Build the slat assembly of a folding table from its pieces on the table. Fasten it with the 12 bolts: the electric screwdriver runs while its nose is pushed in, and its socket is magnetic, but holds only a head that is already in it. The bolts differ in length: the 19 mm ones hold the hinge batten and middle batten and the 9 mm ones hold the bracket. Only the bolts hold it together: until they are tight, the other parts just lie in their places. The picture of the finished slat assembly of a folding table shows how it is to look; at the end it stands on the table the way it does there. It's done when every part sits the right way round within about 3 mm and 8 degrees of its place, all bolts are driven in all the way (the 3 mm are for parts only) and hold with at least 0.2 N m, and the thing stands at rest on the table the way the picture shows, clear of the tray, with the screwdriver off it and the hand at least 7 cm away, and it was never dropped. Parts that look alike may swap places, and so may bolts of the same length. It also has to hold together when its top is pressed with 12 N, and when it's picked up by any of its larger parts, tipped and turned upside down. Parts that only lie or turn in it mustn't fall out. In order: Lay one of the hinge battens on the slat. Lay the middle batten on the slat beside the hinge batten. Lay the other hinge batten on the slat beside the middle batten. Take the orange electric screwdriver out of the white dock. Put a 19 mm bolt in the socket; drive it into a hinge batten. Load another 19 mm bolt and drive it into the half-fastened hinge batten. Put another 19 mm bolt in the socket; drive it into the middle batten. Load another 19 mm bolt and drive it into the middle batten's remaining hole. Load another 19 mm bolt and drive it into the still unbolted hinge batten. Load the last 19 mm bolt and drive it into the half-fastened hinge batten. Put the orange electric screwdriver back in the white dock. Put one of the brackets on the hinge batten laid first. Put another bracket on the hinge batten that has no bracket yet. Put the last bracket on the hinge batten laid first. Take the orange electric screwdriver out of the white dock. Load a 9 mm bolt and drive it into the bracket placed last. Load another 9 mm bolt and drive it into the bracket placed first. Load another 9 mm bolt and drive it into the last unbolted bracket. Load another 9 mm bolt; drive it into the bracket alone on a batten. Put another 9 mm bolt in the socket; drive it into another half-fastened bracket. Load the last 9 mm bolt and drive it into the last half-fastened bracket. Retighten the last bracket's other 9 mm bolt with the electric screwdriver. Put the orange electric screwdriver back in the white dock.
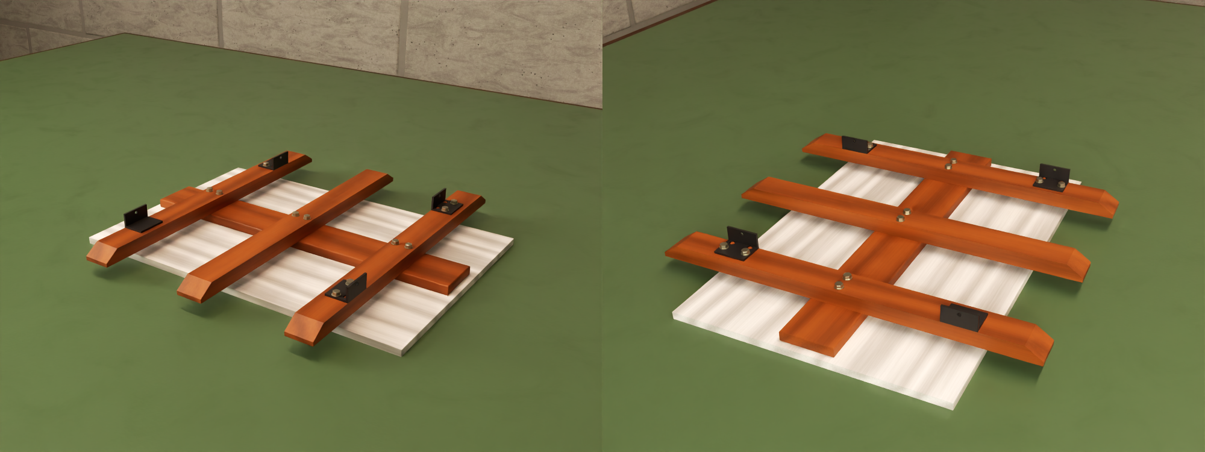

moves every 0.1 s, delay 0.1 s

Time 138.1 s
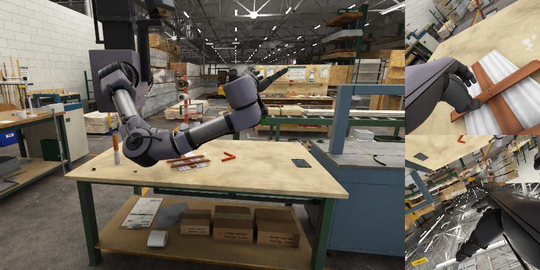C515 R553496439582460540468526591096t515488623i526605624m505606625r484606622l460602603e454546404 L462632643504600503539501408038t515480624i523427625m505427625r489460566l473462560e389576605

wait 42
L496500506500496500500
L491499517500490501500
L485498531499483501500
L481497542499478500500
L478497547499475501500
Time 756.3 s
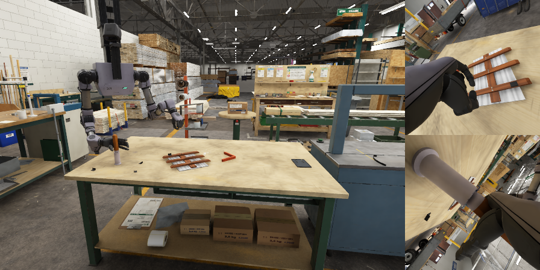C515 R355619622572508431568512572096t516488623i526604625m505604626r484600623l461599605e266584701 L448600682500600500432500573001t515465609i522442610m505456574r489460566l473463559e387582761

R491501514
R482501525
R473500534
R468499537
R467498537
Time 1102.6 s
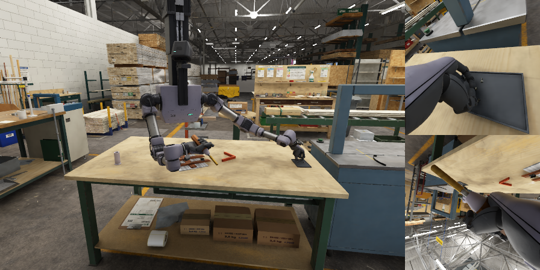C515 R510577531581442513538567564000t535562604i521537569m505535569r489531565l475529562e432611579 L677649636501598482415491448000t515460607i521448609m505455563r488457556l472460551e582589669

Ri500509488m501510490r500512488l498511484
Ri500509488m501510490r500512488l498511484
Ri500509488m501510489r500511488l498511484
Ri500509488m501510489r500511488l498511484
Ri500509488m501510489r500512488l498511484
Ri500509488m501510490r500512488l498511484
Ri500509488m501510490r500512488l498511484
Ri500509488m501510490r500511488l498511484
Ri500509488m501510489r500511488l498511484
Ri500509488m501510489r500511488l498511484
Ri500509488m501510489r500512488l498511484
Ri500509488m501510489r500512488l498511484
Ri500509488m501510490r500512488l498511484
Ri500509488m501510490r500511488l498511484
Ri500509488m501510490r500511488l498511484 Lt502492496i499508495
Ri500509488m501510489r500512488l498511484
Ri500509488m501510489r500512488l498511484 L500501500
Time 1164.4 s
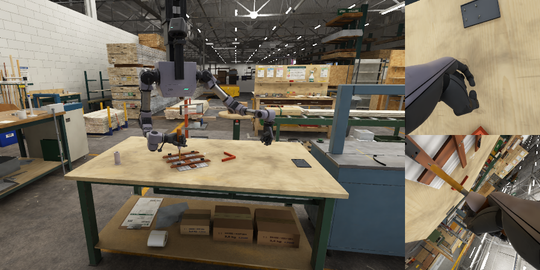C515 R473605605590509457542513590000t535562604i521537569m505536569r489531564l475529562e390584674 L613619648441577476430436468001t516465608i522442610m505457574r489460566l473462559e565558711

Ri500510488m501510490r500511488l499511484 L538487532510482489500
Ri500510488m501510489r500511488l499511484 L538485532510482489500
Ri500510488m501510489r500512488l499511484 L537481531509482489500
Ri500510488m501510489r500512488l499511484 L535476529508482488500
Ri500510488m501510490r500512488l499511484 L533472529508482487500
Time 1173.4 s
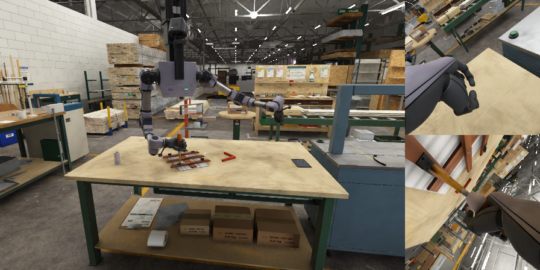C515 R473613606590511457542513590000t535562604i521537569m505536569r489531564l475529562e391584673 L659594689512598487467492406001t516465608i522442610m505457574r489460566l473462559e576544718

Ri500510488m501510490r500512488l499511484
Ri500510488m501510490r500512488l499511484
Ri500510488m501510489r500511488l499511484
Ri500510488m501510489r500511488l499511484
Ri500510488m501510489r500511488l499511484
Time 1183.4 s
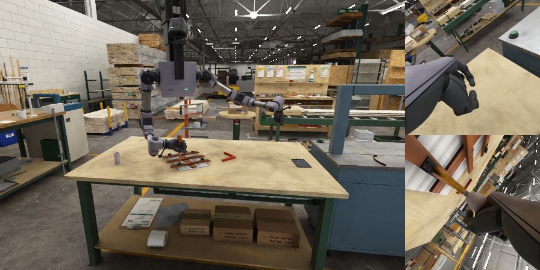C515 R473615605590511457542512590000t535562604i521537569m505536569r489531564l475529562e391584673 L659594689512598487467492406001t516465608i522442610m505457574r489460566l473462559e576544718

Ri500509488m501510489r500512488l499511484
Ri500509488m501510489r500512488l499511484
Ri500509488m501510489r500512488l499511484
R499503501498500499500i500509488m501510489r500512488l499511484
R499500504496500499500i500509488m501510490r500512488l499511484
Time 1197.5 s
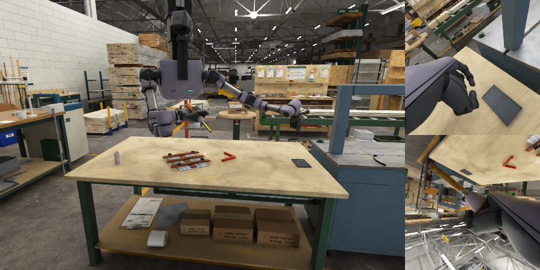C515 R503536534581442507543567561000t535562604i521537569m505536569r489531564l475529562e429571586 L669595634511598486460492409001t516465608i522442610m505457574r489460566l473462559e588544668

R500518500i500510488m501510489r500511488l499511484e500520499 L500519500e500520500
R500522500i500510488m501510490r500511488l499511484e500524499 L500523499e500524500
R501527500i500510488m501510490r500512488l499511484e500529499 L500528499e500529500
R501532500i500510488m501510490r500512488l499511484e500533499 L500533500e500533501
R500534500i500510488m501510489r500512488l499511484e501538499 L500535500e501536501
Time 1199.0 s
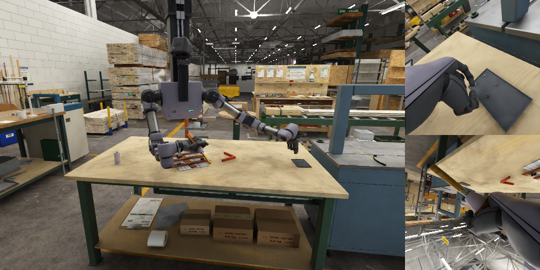C515 R503576534581442507543567561000t535562604i521537569m505536569r489531564l475529562e428609588 L669635634511598486460492409001t516465608i522442610m505457574r489460566l473462559e587583667

Ri500510488m501510490r500512488l499511484
R501499499i500510488m501510490r500512488l499511484 L500500500
Ri500510488m501510489r500512488l499511484
Ri500510488m501510489r500512488l499511484
Ri500510488m501510489r500512488l499511484
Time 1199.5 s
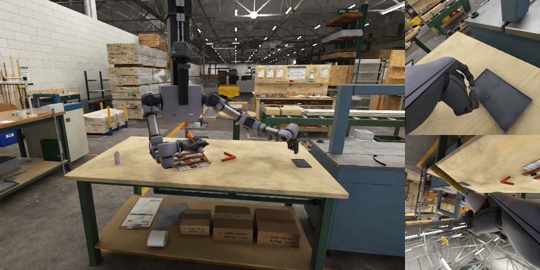C515 R503576533581442507543567561000t535562604i521537569m505536569r489531564l475529562e429612586 L669635634511598486460492409001t516465608i522442610m505457574r489460566l473462559e588585668

Ri500510488m501510490r500512488l499511484
Ri500510488m501510490r500512488l499511484
Ri500510488m501510490r500512488l499511484
Ri500510488m501510490r500512488l499511484
Ri500510488m501510489r500512488l499511484
Ri500510488m501510489r500512488l499511484
Ri500510488m501510489r500512488l499511484
Ri500510488m501510490r500512488l499511484
Ri500510488m501510490r500512488l499511484
Ri500510488m501510490r500512488l499511484
Ri500510488m501510490r500512488l499511484
Ri500510488m501510489r500512488l499511484
Ri500510488m501510489r500512488l499511484
Ri500510488m501510489r500512488l499511484
Ri500510488m501510490r500512488l499511484
Ri500510488m501510490r500512488l499511484
Ri500510488m501510490r500512488l499511484
Ri500510488m501510489r500512488l499511484
Ri500510488m501510489r500512488l499511484
Ri500510488m501510489r500512488l499511484
Ri500510488m501510490r500512488l499511484
Ri500510488m501510490r500512488l499511484
Ri500510488m501510490r500512488l499511484
Ri500510488m501510490r500512488l499511484
Ri500510488m501510489r500512488l499511484
Ri500510488m501510489r500512488l499511484
Ri500510488m501510489r500512488l499511484
Ri500510488m501510490r500512488l499511484
Ri500510488m501510490r500512488l499511484
Ri500510488m501510490r500512488l499511484
Ri500510488m501510490r500512488l499511484
Ri500510488m501510489r500512488l499511484
Ri500510488m501510489r500512488l499511484
Ri500510488m501510489r500512488l499511484
Ri500510488m501510490r500512488l499511484
Ri500510488m501510490r500512488l499511484 L500505499500503500500
Ri500510488m501510490r500512488l499511484 L499513498500507500500
Ri500510488m501510489r500512488l499511484 L499520498500510500500
Ri500510488m501510489r500512488l499511484 L499522497500511500500
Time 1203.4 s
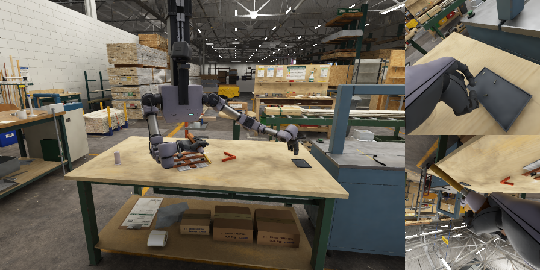C515 R503576533581442507543567561000t535562604i521537569m505536569r489531564l475529562e429612586 L669639634510598485454492411001t516465608i522442610m505457574r489460566l473462559e587585669

Ri500510488m501510489r500512488l499511484 L500517497500508500500
Ri500510488m501510490r500512488l499511484 L501507498500504500500
Ri500510488m501510490r500512488l499511484 L501501499
Ri500510488m501510490r500512488l499511484
Ri500510488m501510490r500512488l499511484
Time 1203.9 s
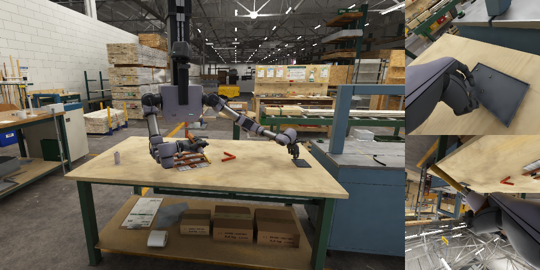C515 R503576533581442507543567561000t535562604i521537569m505536569r489531564l475529562e429612586 L669644633508598485446492416001t516465608i522442610m505457574r489460566l473462559e585588669

Ri500510488m501510489r500512488l499511484
Ri500510488m501510489r500512488l499511484
Ri500510488m501510489r500512488l499511484
Ri500510488m501510490r500512488l499511484
Ri500510488m501510490r500512488l499511484
Ri500510488m501510490r500512488l499511484
Ri500510488m501510489r500512488l499511484
Ri500510488m501510489r500512488l499511484
Ri500510488m501510489r500512488l499511484
Ri500510488m501510490r500512488l499511484
Ri500510488m501510490r500512488l499511484
Ri500510488m501510490r500512488l499511484
Ri500510488m501510490r500512488l499511484
Ri500510488m501510489r500512488l499511484
Ri500510488m501510489r500512488l499511484
Ri500510488m501510489r500512488l499511484
Ri500510488m501510490r500512488l499511484
Ri500510488m501510490r500512488l499511484
Ri500510488m501510490r500512488l499511484
Ri500510488m501510489r500512488l499511484
Ri500510488m501510489r500512488l499511484
Ri500510488m501510489r500512488l499511484
Ri500510488m501510490r500512488l499511484
Ri500510488m501510490r500512488l499511484
Ri500510488m501510490r500512488l499511484
Ri500510488m501510490r500512488l499511484
Ri500510488m501510489r500512488l499511484
Ri500510488m501510489r500512488l499511484
Ri500510488m501510489r500512488l499511484
Ri500510488m501510490r500512488l499511484
Ri500510488m501510490r500512488l499511484
Ri500510488m501510490r500512488l499511484
Ri500510488m501510489r500512488l499511484
Ri500510488m501510489r500512488l499511484
Ri500510488m501510489r500512488l499511484
Ri500510488m501510490r500512488l499511484
Ri500510488m501510490r500512488l499511484
Ri500510488m501510490r500512488l499511484 L502503498500496500500
Ri500510488m501510490r500512488l499511484 L504507496499492500500
Ri500510488m501510489r500512488l499511484 L504512495499490500500
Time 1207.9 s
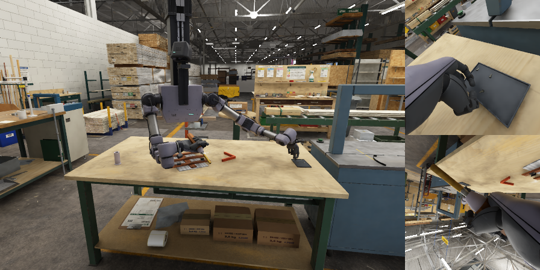C515 R503576534581442507543567561000t535562604i521537569m505536569r489531564l475529562e429612586 L669644633509598485448492415001t516465608i522442610m505457574r489460566l473462559e585588668

Ri500510488m501510489r500512488l499511484 L504514496500491500500
Ri500510488m501510489r500512488l499511484 L502513498501493500500
Ri500510488m501510490r500512488l499511484 L501510498
Ri500510488m501510490r500512488l499511484 L501507499
Ri500510488m501510490r500512488l499511484 L501506501
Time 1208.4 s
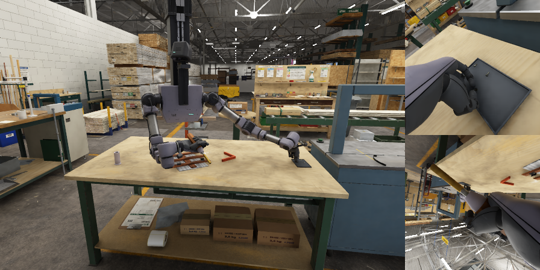C515 R503576533581442507543567561000t535562604i521537569m505536569r489531564l475529562e429612586 L671650631510598486459491409001t516465608i522442610m505457574r489460566l473462559e583591655

Ri500510488m501510489r500512488l499511484
Ri500510488m501510489r500512488l499511484
Ri500510488m501510489r500512488l499511484
Ri500510488m501510490r500512488l499511484
Ri500510488m501510490r500512488l499511484
Ri500510488m501510490r500512488l499511484 L500501499
Ri500510488m501510490r500512488l499511484
Ri500510488m501510489r500512488l499511484
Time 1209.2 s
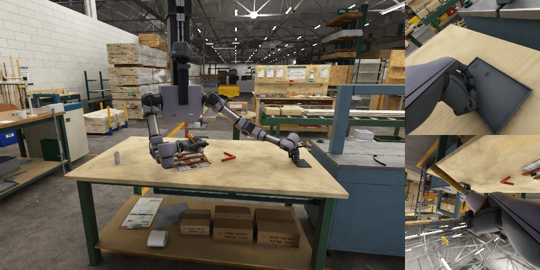C515 R503576534581442507543567561000t535562604i521537569m505536569r489531564l475529562e429612586 L671652632510598486459491409001t516465608i522442609m505457574r489460566l473462559e583591654

Ri500510488m501510489r500512488l499511484 L500502500
Ri500510489m501510489r500512488l499511484
Ri500510489m501510490r500512488l499511484 L499501499i500499501
Ri500510488m501510490r500512488l499511484
Ri500509488m501510490r500511488l499511484 Li500498502
Ri500509488m501510489r500511488l499511484
Ri500509488m501510489r500512488l499511484
Ri500510488m501510489r500512488l499511484
Ri500510488m501510490r500512488l499511484
Ri500509488m501510490r500512488l499511484 Lt500498500i500502500
Ri500509488m501510489r500512488l499511484 L500502500t500498499i500502499r500500499
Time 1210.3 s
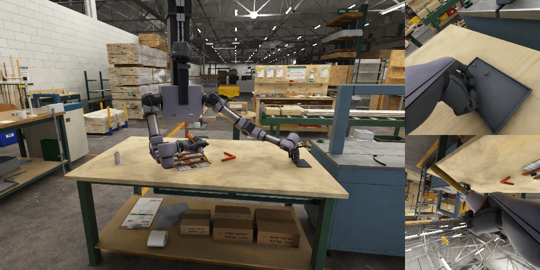C515 R503576534581442507543567561000t535562604i521537569m505536569r489531564l475529562e429612586 L671652632511598486459491409001t516465608i522442610m505457574r489460566l473462559e583591653

Ri500509488m501510489r500512488l499511484 Lt500497499i500503499m500500497r500500497l500500497
Ri500509488m501510489r500512488l499511484 Lt500497499i500503499
Ri500509488m501510490r500512488l499511484 Lm500500497r500500497
Ri500509488m501510490r500512488l499511484 Lm500500497r500500497l500500498
Ri500509488m501510490r500512488l499511484 Lt500499500i500501500m500500497l500500498
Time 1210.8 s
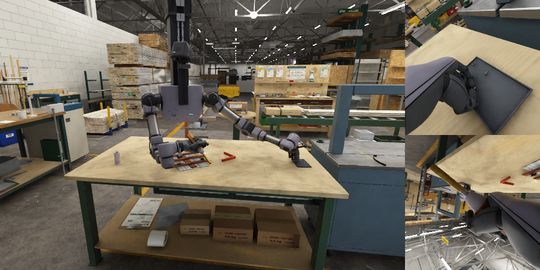C515 R503576534581442507543567561000t535562604i521537569m505536569r489531564l475529562e429612586 L671652632510598486459491409000t516461607i522446608m505457570r489460562l473462556e583591653

Ri500509488m501510489r500512488l499511484 Lt500499500m500500497r500499498
Ri500509488m501510489r500512488l499511484 Li500501500m500500498r500499498l500499498
Ri500509488m501510489r500512488l499511484 Lt500498499m500499498
Ri500509488m501510489r500512488l499511484 Li500501500r500499499
Ri500509488m501510490r500512488l499511484 Lt500499500
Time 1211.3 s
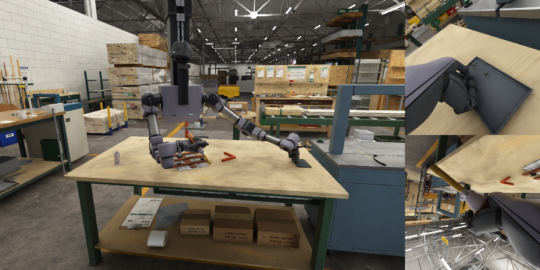C515 R503576533581442507543567561000t535562604i521537569m505536569r489531564l475529562e429612586 L671652632510598486459491409000t516460607i521447608m505456567r488459559l473461554e583591653

Ri500509488m501510490r500512488l499511484 Lt500499500
Ri500509488m501510490r500512488l499511484
Ri500509488m501510489r500512488l499511484 Li500501500
Ri500509488m501510489r500512488l499511484
Ri500509488m501510489r500512488l499511484
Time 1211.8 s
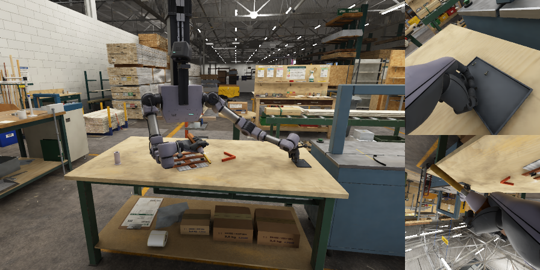C515 R503576534581442507543567561000t535562604i521537569m505536569r489531564l475529562e429612586 L671652632510598486459491409000t516460607i521447608m505456566r488458559l473461554e583591653

Ri500509488m501510489r500512488l499511484 Lt500498500
Ri500509488m501510490r500512488l499511484
Ri500509488m501510490r500512488l499511484
Ri500509488m501510490r500512488l499511484 Li500502500
Ri500509488m501510489r500512488l499511484
Ri500509488m501510489r500512488l499511484 Lt501498499
Ri500509488m501510489r500512488l499511484 Lt501496498i500503498
Ri500509488m501510489r500512488l499511484 Lt501493496i499506496r500500499
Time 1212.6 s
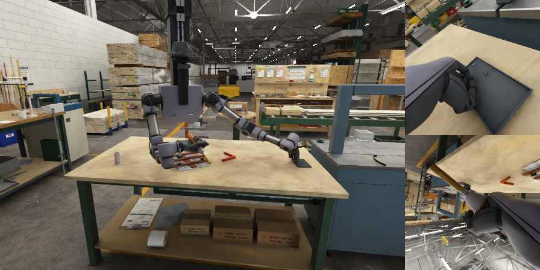C515 R503576534581442507543567561000t535562604i521537569m505536569r489531564l475529562e429612586 L671652632510598486459491409000t515460608i521447609m505456566r488458559l473461554e583591653

Ri500509488m501510490r500512488l499511484 Lt502491495i500508495m500500498r500499498l500499499
Ri500509488m501510490r500512488l499511484 Lm500500497l500499498
Ri500509488m501510490r500512488l499511484 Lr500499498
Ri500509488m501510489r500512488l499511484
Ri500509488m501510489r500512488l499511484 Lm500499499l500499499
Ri500509488m501510489r500512488l499511484
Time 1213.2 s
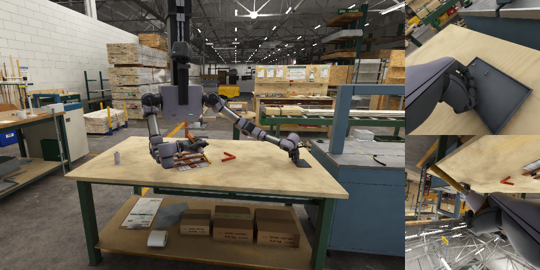C515 R503576534581442507543567561000t535562604i521537569m505536569r489531564l475529562e429612586 L671652632510598486459491409000t515460608i521448608m505455563r488457556l472460551e583591653

Ri500509488m501510490r500512488l499511484 L500500500
Ri500509488m501510490r500512488l499511484 L500497500
Ri500509488m501510490r500512488l499511484 L499494500
Ri500509488m501510489r500512488l499511484 L500490500
Ri500509488m501510489r500512488l499511484 L501490499
Ri500509488m501510489r500512488l499511484 L501493500
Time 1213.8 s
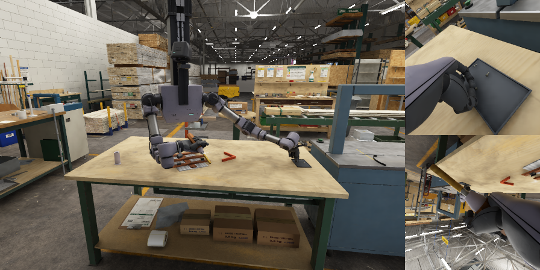C515 R503576534581442507543567561000t535562604i521537569m505536569r489531564l475529562e429612586 L671649632510598486459491409000t515460608i521448608m505455563r488457556l472459551e583591655

Ri500509488m501510489r500512488l499511484
Ri500509488m501510490r500512488l499511484 L500500500
Ri500509488m501510490r500512488l499511484
Ri500509488m501510490r500512488l499511484
Ri500509488m501510489r500512488l499511484
Ri500509488m501510489r500512488l499511484
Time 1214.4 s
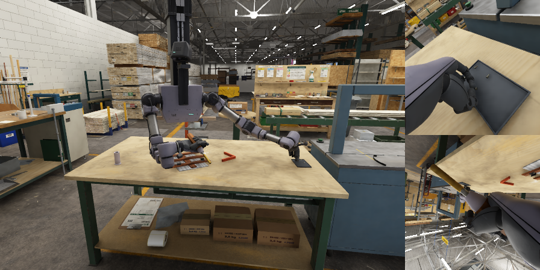C515 R503576533581442507543567561000t535562604i521537569m505536569r489531564l475529562e429612586 L671648632510598486459491409000t515460608i521448608m505455563r488457556l472459551e584591656

Ri500509488m501510489r500512488l499511484
Ri500509488m501510489r500512488l499511484
Ri500509488m501510490r500512488l499511484
Ri500509488m501510490r500512488l499511484
Ri500509488m501510490r500512488l499511484
Ri500509488m501510489r500512488l499511484
Ri500509488m501510489r500511488l499511484
Ri500509488m501510489r500511488l499511484
Ri500509488m501510490r500512488l499511484
Ri500509488m501510490r500512488l499511484
Ri500509488m501510490r500512488l499511484 L500498500t502493496i499507496
Ri500509488m501510489r500512488l499511484 L500495500t502494497i500506497
Ri500509488m501510489r500512488l499511484 L500493500i500505497
Ri500509488m501510489r500512488l499511484 L499495500t502495498i500504498
Ri500509488m501510489r500512488l499511484
Ri500509488m501510490r500512488l499511484 L500500500
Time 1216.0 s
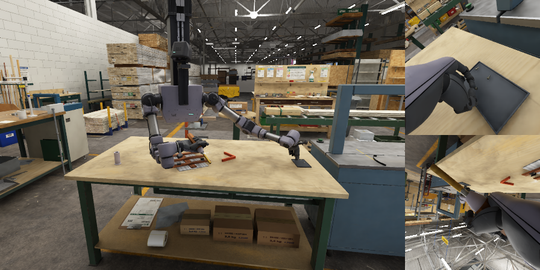C515 R503576533581442507543567561000t535562604i521537569m505536569r489531564l475529562e429612586 L671646632510598486459491409000t516460608i521448609m505455563r488457556l472459551e584590657

Ri500509488m501510490r500512488l499511484 Lt501496498
Ri500509488m501510490r500512488l499511484 Li500503498
Ri500509488m501510489r500512488l499511484
Ri500509488m501510489r500512488l499511484 Lt501497498
Ri500509488m501510489r500512488l499511484 Lm500501501
Ri500509488m501510489r500512488l499511484 Ll500501501
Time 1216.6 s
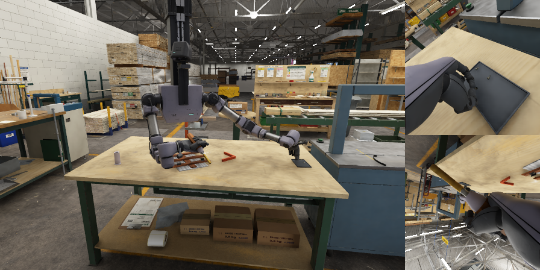C515 R503576534581442507543567561000t535562604i521537569m505536569r489531564l475529562e429612586 L671646632510598486459491409000t516460608i521447609m505455563r488457556l472459551e584590657

Ri500509488m501510490r500512488l499511484 Lr500500501
Ri500509488m501510490r500512488l499511484
Ri500509488m501510490r500512488l499511484
Ri500509488m501510489r500512488l499511484
Ri500509488m501510489r500512488l499511484
Ri500509488m501510489r500512488l499511484
Ri500509488m501510489r500512488l499511484
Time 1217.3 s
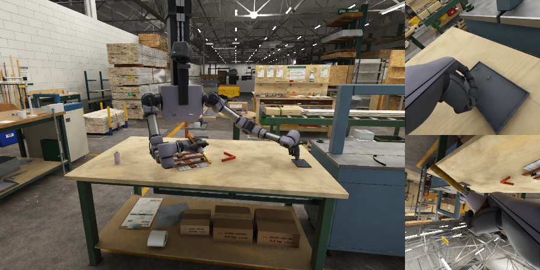C515 R503576533581442507543567561000t535562604i521537569m505536569r489531564l475529562e429612586 L671646632510598486459491409000t516460608i521448609m505456564r488457557l472460552e584590657

Ri500509488m501510490r500512488l499511484
Ri500509488m501510490r500512488l499511484
Ri500509488m501510490r500512488l499511484
Ri500509488m501510489r500512488l499511484
Ri500509488m501510489r500512488l499511484
Ri500509488m501510489r500512488l499511484
Ri500509488m501510490r500512488l499511484
Ri500509487m501510490r500512488l499511484
Ri500509487m501510490r500512488l499511484
Ri500509488m501510489r500512488l499511484
Ri500509488m501510489r500512488l499511484
Ri500509488m501510489r500512488l499511484
Ri500509488m501510490r500512488l499511484
Ri500509488m501510490r500512488l499511484
Ri500509488m501510490r500512488l499511484
Ri500509488m501510490r500512488l499511484
Ri500509488m501510489r500512488l499511484
Ri500509488m501510489r500512488l499511484
Ri500509488m501510489r500512488l499511484
Ri500509488m501510490r500512488l499511484
Ri500509488m501510490r500512488l499511484
Ri500509488m501510490r500512488l499511484
Ri500509488m501510490r500512488l499511484
Ri500509488m501510490r500512488l499511484 Li500504498
Ri500509488m501510489r500512488l499511484
Ri500509488m501510489r500512488l499511484
Ri500509488m501510489r500512488l499511484
Ri500509488m501510490r500512488l499511484
Ri500509488m501510490r500512488l499511484
Ri500509488m501510490r500512488l499511484
Ri500509488m501510490r500512488l499511484
Ri500509488m501510490r500512488l499511484
Ri500509488m501510490r500512488l499511484
Ri500509488m501510489r500512488l499511484 Lt500497499
Ri500509488m501510489r500512488l499511484
Ri500509488m501510489r500512488l499511484
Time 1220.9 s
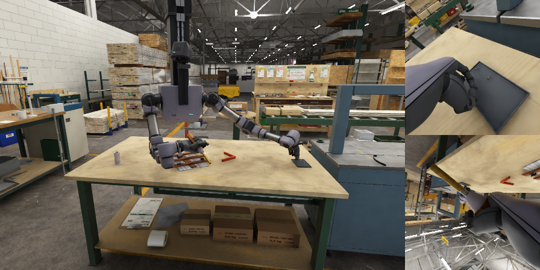C515 R503576533581442507543567561000t535562604i521537568m505536569r489531564l475529562e429612586 L671646632510598486459491409000t516460608i521448609m505456564r488457557l472460552e584590657

Ri500509488m501510490r500512488l499511484 Lt501496499
Ri500509488m501510490r500512488l499511484
Ri500509488m501510490r500512488l499511484
Ri500509488m501510490r500512488l499511484
Ri500509488m501510490r500512488l499511484
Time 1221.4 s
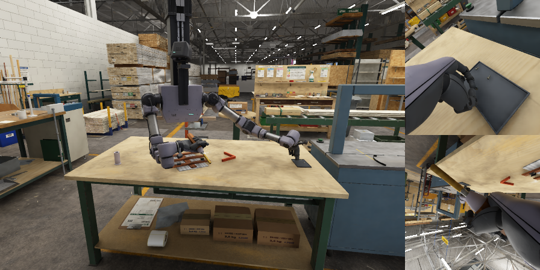C515 R503576533581442507543567561000t535562604i521537568m505536569r489531564l475529562e429612586 L671646632510598486459491409000t516460609i521448609m505456564r488457557l472460552e584590657

Ri500509488m501510489r500512488l499511484 Lt501496498i500503499
Ri500509488m501510489r500512488l499511484
Ri500509488m501510489r500512488l499511484
Ri500510488m501510490r500512488l499511484
Ri500510488m501510490r500512488l499511484
Ri500510488m501510490r500512488l499511484
Ri500510488m501510490r500512488l499511484
Ri500510488m501510490r500512488l499511484
Ri500510488m501510489r500512488l499511484
Ri500510488m501510489r500512488l499511484
Ri500510488m501510489r500512488l499511484
Ri500510488m501510490r500512488l499511484
Ri500510488m501510490r500512488l499511484
Ri500510488m501510490r500512488l499511484
Ri500510488m501510490r500512488l499511484
Ri500510488m501510489r500512488l499511484
Ri500510488m501510489r500512488l499511484
Ri500510488m501510489r500512488l499511484
Ri500510488m501510490r500512488l499511484
Ri500510488m501510490r500512488l499511484
Ri500510488m501510490r500512488l499511484
Ri500510488m501510490r500512488l499511484 L500499500
Ri500510488m501510489r500512488l499511484 L499489499500501500500
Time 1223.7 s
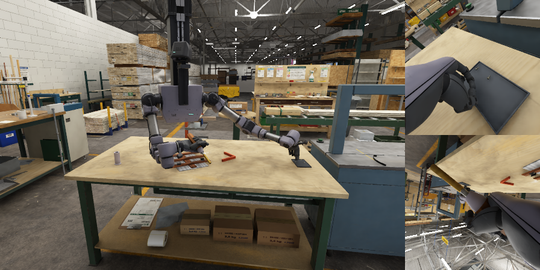C515 R503576533581442507543567561000t535562604i521537568m505536569r489531564l475529562e429612586 L671646632510598486459491409000t516459608i521449609m505456564r488457557l472460552e584590657

Ri500510488m501510489r500512488l499511484 L500500500500500500500
Ri500510488m501510489r500512488l499511484 Lr500501500
Ri500510488m501510490r500512488l499511484
Ri500510488m501510490r500512488l499511484
Ri500510488m501510490r500512488l499511484
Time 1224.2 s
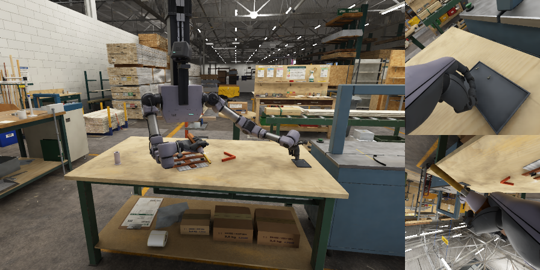C515 R503576533581442507543567561000t535562604i521537568m505536569r489531564l475529562e429612586 L671646632510598486459491409000t516459608i521449609m505456564r488458557l472460552e584590657

Ri500510488m501510490r500512488l499511484
Ri500510488m501510489r500512488l499511484
Ri500510488m501510489r500512488l499511484
Ri500510488m501510489r500512488l499511484
Ri500510488m501510490r500512488l499511484
Ri500510488m501510490r500512488l499511484
Ri500510488m501510490r500512488l499511484
Ri500510488m501510490r500512488l499511484
Ri500510488m501510489r500512488l499511484
Ri500510488m501510489r500512488l499511484
Ri500510488m501510489r500512488l499511484
Ri500510488m501510490r500512488l499511484
Ri500510488m501510490r500512488l499511484
Ri500510488m501510490r500512488l499511484
Ri500510488m501510490r500512488l499511484
Ri500510488m501510489r500512488l499511484
Ri500510488m501510489r500512488l499511484
Ri500510488m501510489r500512488l499511484
Ri500510489m501510490r500512488l499511484
Ri500510489m501510490r500512488l499511484
Ri500510488m501510490r500512488l499511484
Ri500509488m501510489r500512488l499511484
Ri500509488m501510489r500512488l499511484
Ri500509488m501510489r500512488l499511484
Ri500510488m501510490r500512488l499511484
Ri500510488m501510490r500512488l499511484
Ri500509488m501510489r500512488l499511484
Ri500509488m501510489r500512488l499511484
Ri500509488m501510489r500512488l499511484
Ri500509488m501510490r500512488l499511484
Ri500509488m501510490r500512488l499511484
Ri500509488m501510490r500512488l499511484
Ri500509488m501510489r500512488l499511484
Ri500509488m501510489r500512488l499511484
Ri500509488m501510489r500512488l499511484
Ri500509488m501510489r500512488l499511484
Ri500509488m501510490r500512488l499511484
Ri500509488m501510490r500512488l499511484
Ri500509488m501510490r500512488l499511484
Ri500509488m501510489r500512488l499511484
Ri500509488m501510489r500512488l499511484
Ri500509488m501510489r500512488l499511484
Ri500509488m501510489r500512488l499511484
Ri500509488m501510490r500512488l499511484
Ri500509488m501510490r500512488l499511484
Ri500509488m501510490r500512488l499511484
Ri500509488m501510489r500512488l499511484
Ri500509488m501510489r500512488l499511484
Ri500509488m501510489r500512488l499511484
Ri500509488m501510489r500512488l499511484
Ri500509488m501510490r500512488l499511484
Ri500509488m501510490r500512488l499511484
Ri500509488m501510490r500512488l499511484
Ri500509488m501510489r500512488l499511484
Ri500509488m501510489r500512488l499511484
Ri500509488m501510489r500512488l499511484
Ri500509488m501510490r500512488l499511484
Ri500509488m501510490r500512488l499511484
Ri500509488m501510490r500512488l499511484
Ri500509488m501510489r500512488l499511484
Ri500509488m501510489r500512488l499511484
Ri500509488m501510489r500512488l499511484
Ri500509488m501510489r500512488l499511484
Ri500509488m501510490r500512488l499511484
Ri500509488m501510490r500512488l499511484
Ri500509488m501510490r500512488l499511484
Ri500509488m501510489r500512488l499511484
Ri500509488m501510489r500512488l499511484
Ri500509488m501510489r500512488l499511484
Ri500509488m501510489r500512488l499511484
Ri500509488m501510490r500512488l499511484
Ri500509488m501510490r500512488l499511484
Ri500509488m501510490r500512488l499511484
Ri500509488m501510489r500512488l499511484
Ri500509488m501510489r500512488l499511484
Ri500509488m501510489r500512488l499511484
Ri500509488m501510489r500512488l499511484
Ri500509488m501510490r500512488l499511484
Ri500509488m501510490r500512488l499511484
Ri500509488m501510490r500512488l499511484
Ri500509488m501510489r500512488l499511484
Ri500509488m501510489r500512488l499511484
Ri500509488m501510489r500512488l499511484
Ri500509488m501510490r500512488l499511484
Ri500509488m501510490r500512488l499511484
Ri500509488m501510490r500512488l499511484 L499494502501501500500i500502499m500500502r500500501l500500501
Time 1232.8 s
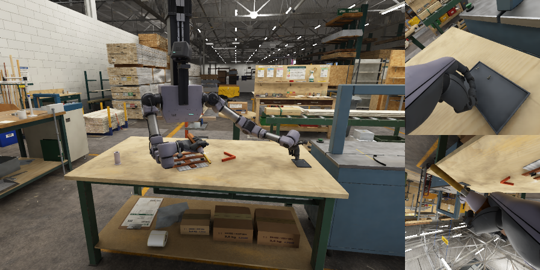C515 R503576533581442507543567561000t535562604i521537569m505536569r489531564l475529562e429612586 L671646632510598486459491409000t516459608i521449609m505456564r488458557l472460552e584590657

Ri500509488m501510489r500512488l499511484 L498485505502503501500t500498499i500501499m500501505r500501504l500501504
Ri500509488m501510489r500512488l499511484 L492478514504507503500t500503500i500496500m500502508r500502507l500501505
Ri500509488m501510489r500512488l499511484 L483477523508511505500t500502500i500497501m500501508r500502507l500501505
Ri500509488m501510489r500512488l499511484 L478480528510513506500t500504500i500496501r500501505l500501504
Ri500509488m501510490r500512488l499511484 L479485525509513505500t500505500i500496500m500499503
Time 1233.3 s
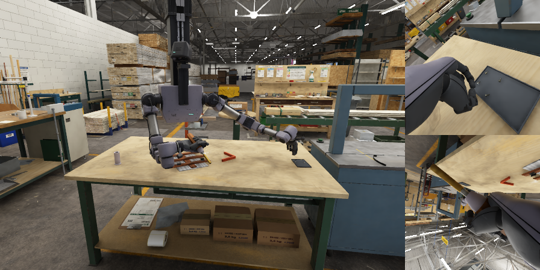C515 R503576533581442507542567561000t535562604i521537569m505536569r489531564l475529562e429612586 L666638639506600493450497414000t516461608i522446609m505457573r489460564l473462557e587585671

Ri500509488m501510490r500512488l499511484 L485490515505509504500i500496500
Ri500509488m501510490r500512488l499511484 L493495505502504503500
Ri500509488m501510489r500512488l499511484
Ri500509488m501510489r500512488l499511484
Ri500509488m501510489r500512488l499511484
